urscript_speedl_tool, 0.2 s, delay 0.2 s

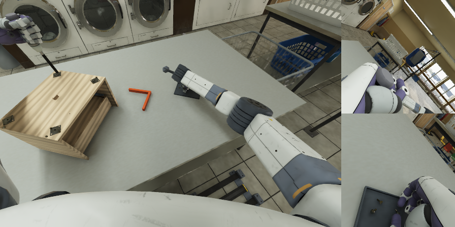R 103 583 599, 4 100 5, 56 -7 83, 5, tips 18 32 107, 18 62 108, 6 43 74, -10 40 66, -21 39 60. L -418 192 449, 89 0 -45, -45 6 -89, 0, tips 35 -66 102, 20 -40 66, 5 -39 66, -9 -34 62, -22 -32 59. Base. Camera 585, 0 81 58, 100 0 0

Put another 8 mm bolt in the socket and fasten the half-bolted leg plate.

speedl(in_tool([0.001, 0.000, 0.008, 0.00, 0.00, 0.00]), a=5) # right
rq_move(241) # right
set_thumb([0.000, 0.000, 0.000]) # right
set_index([0.000, 0.000, 0.000]) # right
set_middle([0.000, 0.000, 0.000]) # right
set_ring([0.000, 0.000, 0.000]) # right
set_little([0.000, 0.000, 0.000]) # right
speedl(in_tool([0.000, 0.000, 0.000, 0.00, 0.00, 0.00]), a=5) # left
rq_move(255) # left
set_thumb([0.000, 0.000, 0.000]) # left
set_index([0.000, 0.000, 0.000]) # left
set_middle([-0.007, 0.000, 0.000]) # left
set_ring([0.000, 0.000, 0.000]) # left
set_little([0.000, 0.000, 0.000]) # left
set_base([0.000, 0.000, 0.00])
